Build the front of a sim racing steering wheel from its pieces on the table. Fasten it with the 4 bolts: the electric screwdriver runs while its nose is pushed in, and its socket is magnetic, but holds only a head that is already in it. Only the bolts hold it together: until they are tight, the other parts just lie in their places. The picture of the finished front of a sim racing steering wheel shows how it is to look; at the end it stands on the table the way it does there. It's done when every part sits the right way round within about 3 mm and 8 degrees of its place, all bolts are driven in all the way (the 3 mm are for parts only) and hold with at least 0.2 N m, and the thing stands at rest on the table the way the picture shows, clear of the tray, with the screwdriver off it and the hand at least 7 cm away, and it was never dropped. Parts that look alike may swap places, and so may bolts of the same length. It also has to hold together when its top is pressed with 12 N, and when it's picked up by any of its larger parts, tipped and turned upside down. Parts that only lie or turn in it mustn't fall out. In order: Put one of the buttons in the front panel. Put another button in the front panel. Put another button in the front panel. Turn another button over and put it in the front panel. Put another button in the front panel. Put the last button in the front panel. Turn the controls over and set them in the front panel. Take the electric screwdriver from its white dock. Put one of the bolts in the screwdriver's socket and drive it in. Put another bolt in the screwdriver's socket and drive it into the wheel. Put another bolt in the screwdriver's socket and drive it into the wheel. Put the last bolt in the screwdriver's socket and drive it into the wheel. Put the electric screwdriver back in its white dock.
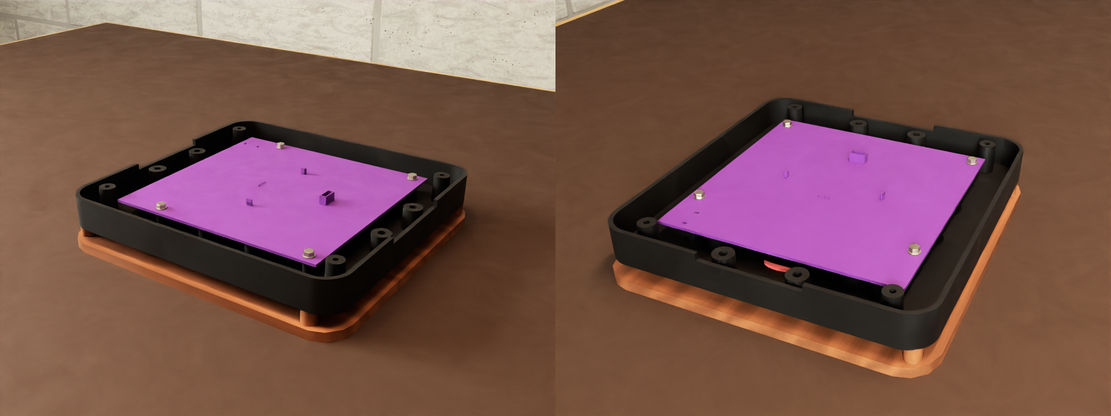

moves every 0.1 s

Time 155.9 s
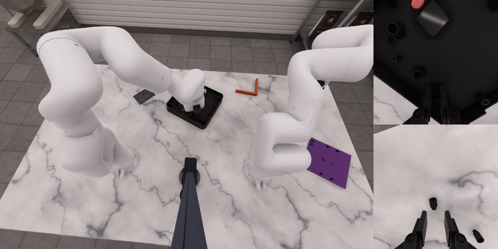C564 R673687397500600500594500466032e594583340 L507685359500600500596499527016e442561306

L500503501
L500504501
L500505500
L500500500
hold
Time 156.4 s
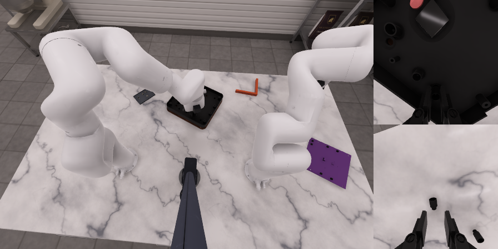C564 R673687397500600500594500466032e594583340 L507686359500600500596499527016e443561306

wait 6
L500501500
L500502500
L500503500
hold
hold
L499502500
L499502499
L499502498
L498502498
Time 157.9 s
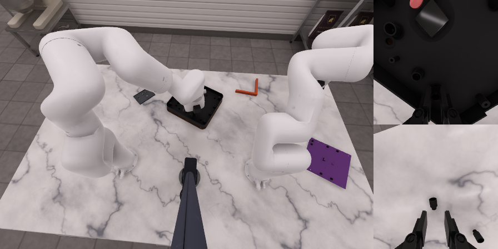C564 R673687397500600500594500466032e594583340 L507686359501600501596499527016e443561306

L497502499
hold
L499503501
hold
hold
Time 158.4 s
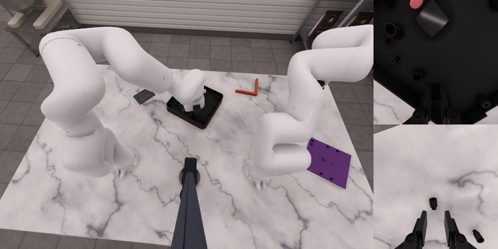C564 R673687397500600500594500466032e594583340 L507686360501600500596499526016e443561306

L500502501
L501502500
L501502498
hold
L501502497
